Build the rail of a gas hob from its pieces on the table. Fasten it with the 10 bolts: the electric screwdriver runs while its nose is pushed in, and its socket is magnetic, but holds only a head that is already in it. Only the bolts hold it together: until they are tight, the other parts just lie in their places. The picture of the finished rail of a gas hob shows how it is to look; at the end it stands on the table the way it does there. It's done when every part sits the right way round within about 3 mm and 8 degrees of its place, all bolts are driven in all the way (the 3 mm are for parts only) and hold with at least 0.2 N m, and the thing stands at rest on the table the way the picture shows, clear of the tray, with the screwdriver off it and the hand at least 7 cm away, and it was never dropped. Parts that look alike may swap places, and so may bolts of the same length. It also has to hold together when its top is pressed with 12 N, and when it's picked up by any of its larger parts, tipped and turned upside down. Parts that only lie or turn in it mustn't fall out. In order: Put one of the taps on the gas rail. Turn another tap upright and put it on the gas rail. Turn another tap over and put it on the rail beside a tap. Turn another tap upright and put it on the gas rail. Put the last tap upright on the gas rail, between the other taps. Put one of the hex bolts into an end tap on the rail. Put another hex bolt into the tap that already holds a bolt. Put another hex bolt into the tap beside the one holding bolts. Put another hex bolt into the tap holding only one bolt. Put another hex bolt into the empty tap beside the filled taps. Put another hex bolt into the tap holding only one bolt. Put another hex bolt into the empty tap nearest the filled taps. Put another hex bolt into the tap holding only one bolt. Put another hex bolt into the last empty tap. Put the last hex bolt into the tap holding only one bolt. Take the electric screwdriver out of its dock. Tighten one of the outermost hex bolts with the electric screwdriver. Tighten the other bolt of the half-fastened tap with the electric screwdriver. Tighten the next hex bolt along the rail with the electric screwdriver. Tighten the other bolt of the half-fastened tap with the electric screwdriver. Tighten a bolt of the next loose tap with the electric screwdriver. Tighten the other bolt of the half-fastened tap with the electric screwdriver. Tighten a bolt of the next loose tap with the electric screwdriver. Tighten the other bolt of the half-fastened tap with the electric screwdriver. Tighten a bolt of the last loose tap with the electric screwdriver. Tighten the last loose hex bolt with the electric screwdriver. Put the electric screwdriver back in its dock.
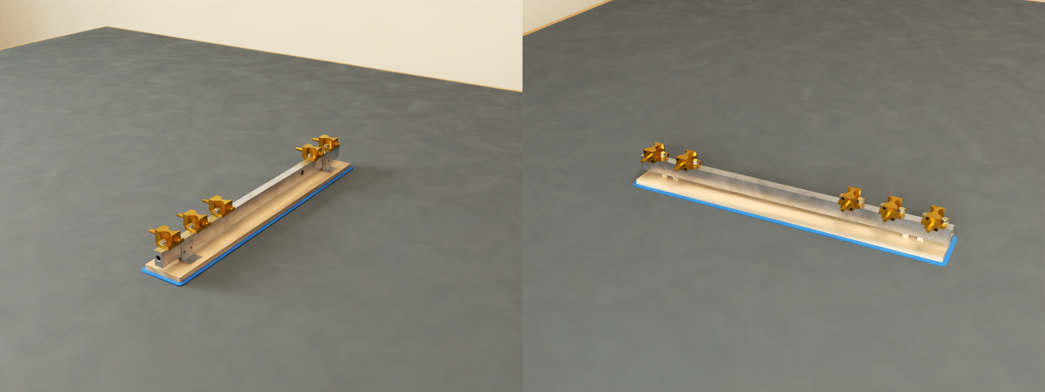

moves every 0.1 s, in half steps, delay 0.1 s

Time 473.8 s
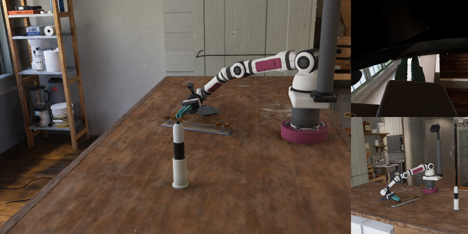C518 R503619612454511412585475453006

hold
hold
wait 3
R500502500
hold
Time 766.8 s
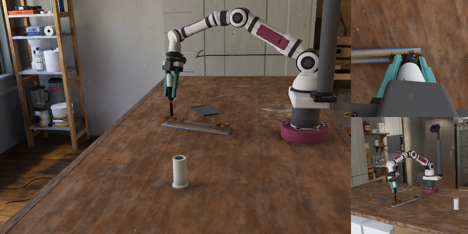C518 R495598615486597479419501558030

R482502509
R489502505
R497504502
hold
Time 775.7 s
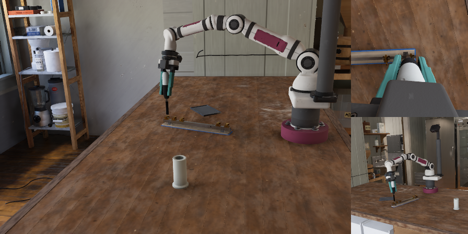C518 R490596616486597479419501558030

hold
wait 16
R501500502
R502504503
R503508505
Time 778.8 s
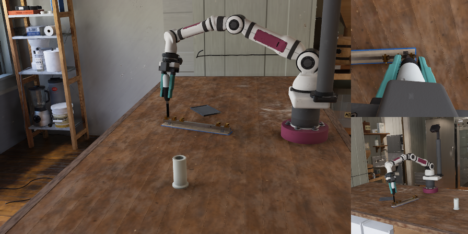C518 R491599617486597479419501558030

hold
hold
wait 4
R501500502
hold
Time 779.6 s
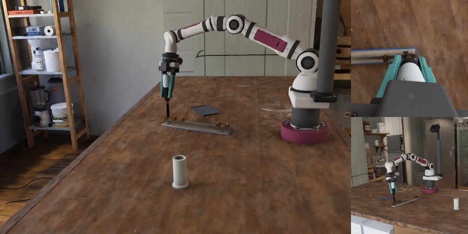C518 R491599617486597479419501558030

R500500500
R500500500
hold
R500500500
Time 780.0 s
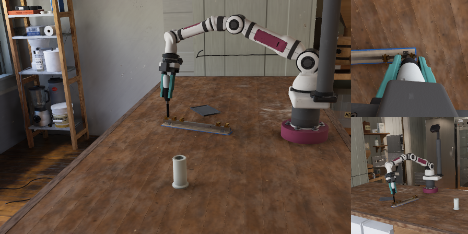C518 R491599617486597479419501558030

R500500500
hold
R500500500
R500502500
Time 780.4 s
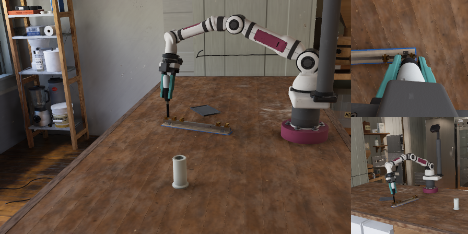C518 R491599617486597479419501558030

hold
hold
hold
hold
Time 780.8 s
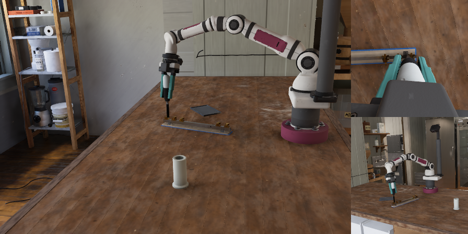C518 R491599617486597479419500558030

hold
hold
hold
R503502501
hold
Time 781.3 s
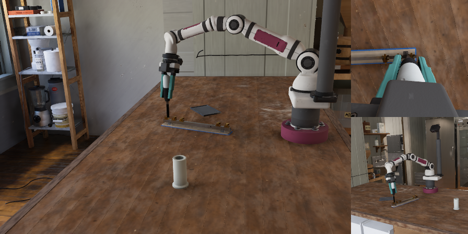C518 R491599617486597479419500558030

hold
R501500502
hold
hold
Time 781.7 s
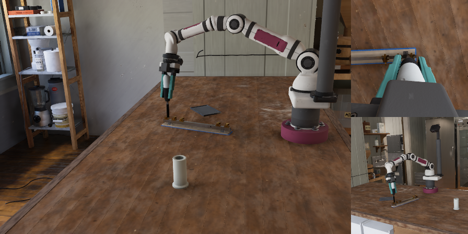C518 R491599617485597479419500558030

R502502499
hold
hold
R500502500
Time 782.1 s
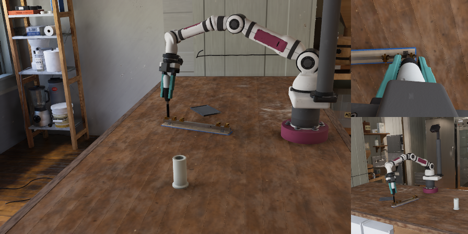C518 R491599617485597479419500558030

hold
hold
R502504499
R502506499
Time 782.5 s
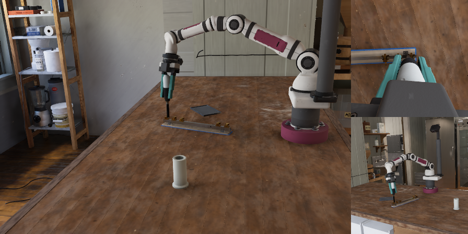C518 R491599617486597479419500558030

R500508500
R501508502
R501508502
hold
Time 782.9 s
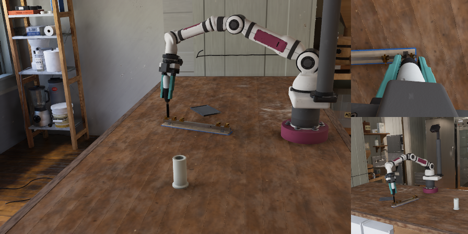C518 R491600617486597479419500558030

R502508499
R502510499
hold
R501508502
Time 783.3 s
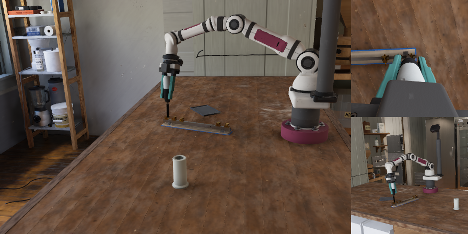C518 R491600617485597479419500558030

hold
R501510502
hold
hold
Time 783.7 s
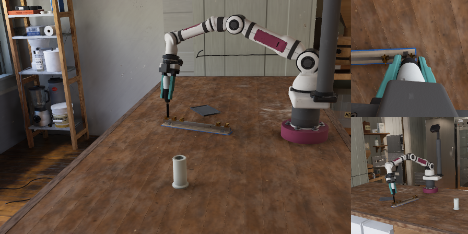C518 R491600617485597479419500558030

hold
hold
hold
R503512501
hold
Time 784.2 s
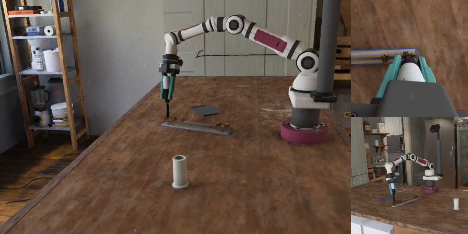C518 R491600617485597479419500558030

R501510502
hold
hold
hold
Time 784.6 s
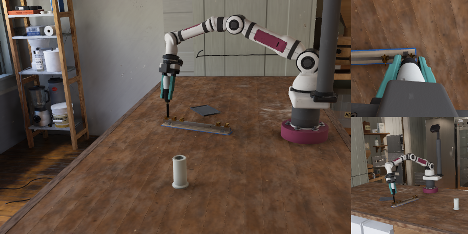C518 R491600617485597479419501558030

hold
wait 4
R502512499
hold
hold
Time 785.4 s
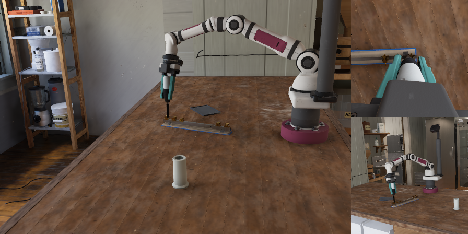C518 R491600617485597479419500558030

R501510502
hold
hold
hold
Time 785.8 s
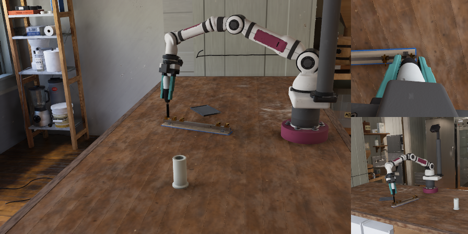C518 R491601617485597479419500558030

hold
hold
hold
hold
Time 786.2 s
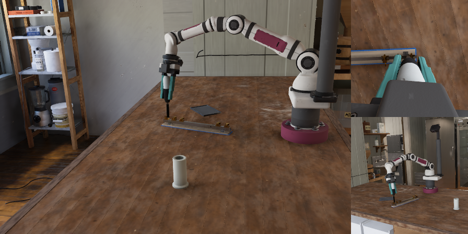C518 R491601617485597479419500558030

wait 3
R502504499
R502498499
R502494499
R500492500499500498500
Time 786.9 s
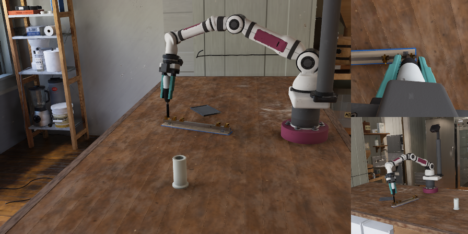C518 R491600617485597479419500558030

R501490502
R501486502
R500484500
R499486498
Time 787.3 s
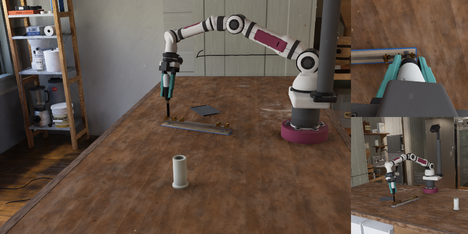C518 R491598617486597479419501558030

R495490496
R493494493
R494496494502500499500
hold
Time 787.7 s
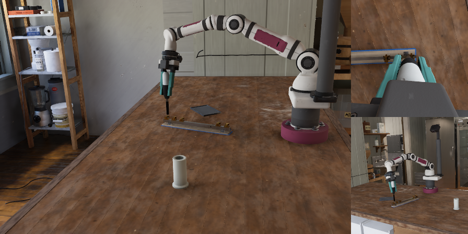C518 R491596616486597479419501558030

hold
hold
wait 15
R501500502
R501502502
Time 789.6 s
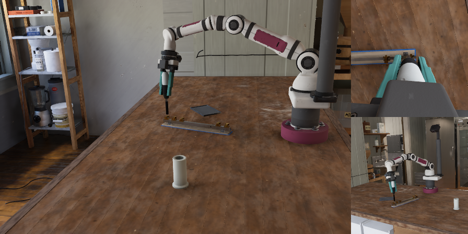C518 R490596616486597480419501558030

R504506502
R503510505
R504512507
R503510505
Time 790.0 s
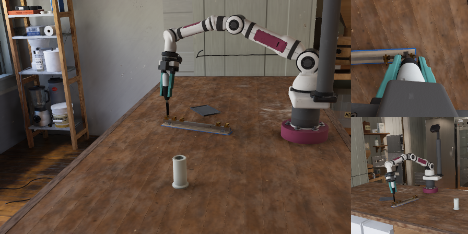C518 R491598617487597479419501558030

hold
hold
R500500500
hold
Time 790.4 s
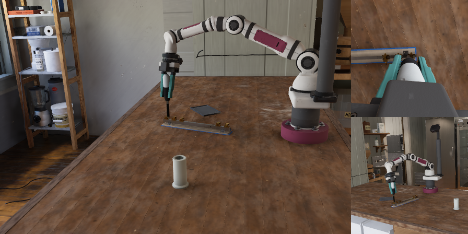C518 R491599617486597480419501558030

hold
hold
hold
R501498497
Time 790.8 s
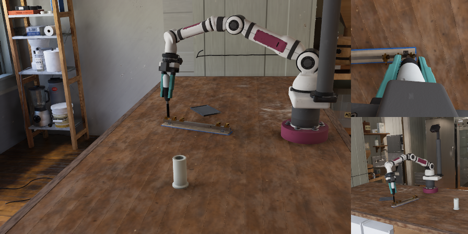C518 R491599617486597480419501558030

hold
hold
hold
hold
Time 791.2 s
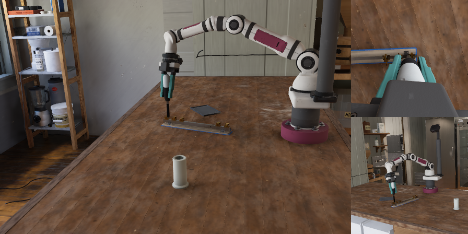C518 R491599617487597480419501558030

hold
hold
R500500500
hold
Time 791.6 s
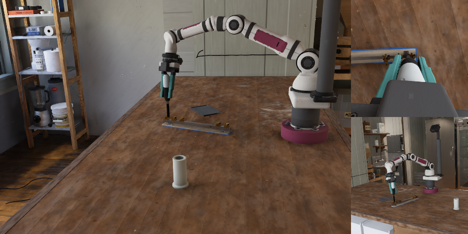C518 R491599617486597480419501558030

R500502500
hold
hold
hold
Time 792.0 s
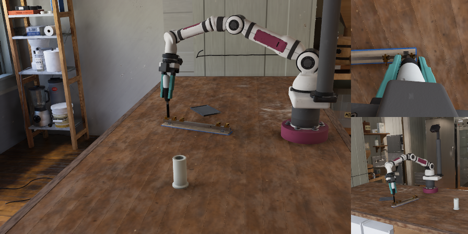C518 R491599617486597480419501558030

R500500500
hold
R500502500
hold
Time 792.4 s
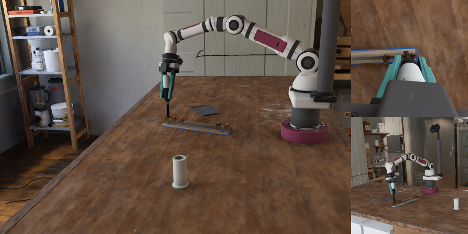C518 R491599617486597480419501558030

hold
hold
hold
hold
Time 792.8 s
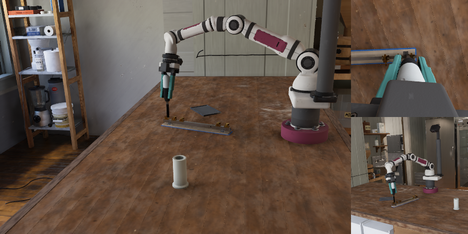C518 R491600617486597479419501558030

hold
hold
R503502501
R507502500
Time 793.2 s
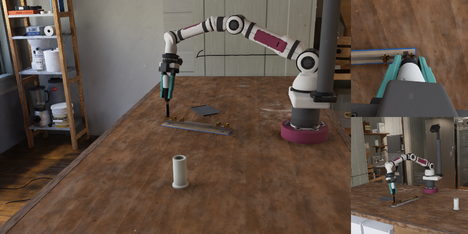C518 R491600617486597479419501558030

R509502499
hold
hold
R502502499
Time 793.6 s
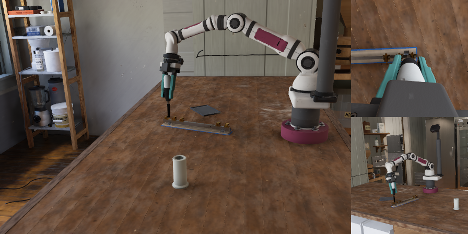C518 R492599617486597480419500559030

hold
hold
hold
hold
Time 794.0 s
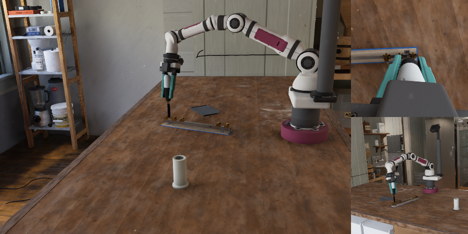C518 R492599617486597480419501559030

hold
hold
hold
R500500500
R500498500
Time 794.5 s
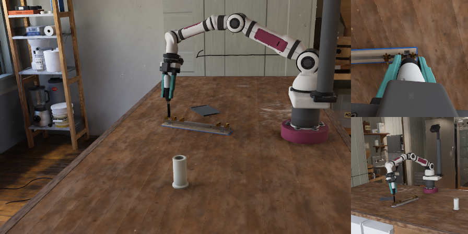C518 R492599617486597480419501559030

R500496500
R500492500
R500490500
R500490500
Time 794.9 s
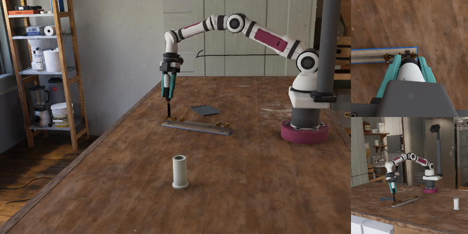C518 R492599617487597480419501558030

R500492500
R500492500
R500492500
R492494495
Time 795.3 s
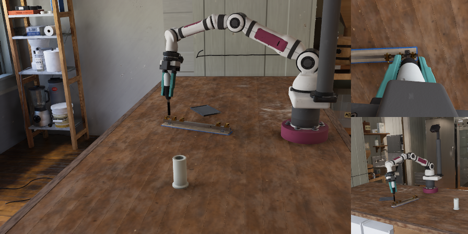C518 R492597617486597480419501558030

R487498491
R488500493
hold
hold
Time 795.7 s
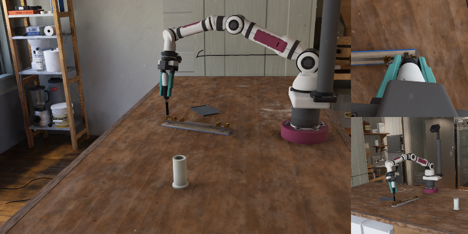C518 R490597616487597480419501558030

hold
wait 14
R502500503
R503500505
R504502507
